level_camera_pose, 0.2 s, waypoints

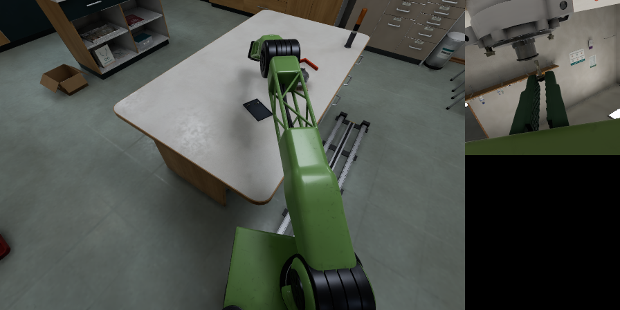R 371 604 1065, 97 17 -17, 17 1 99, 10. Base. Head 10 55. Camera 725, 0 82 58, 100 0 0
R593651516597517483517501599010 B500500500 E500500

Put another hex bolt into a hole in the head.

R595654520599514492508500600000
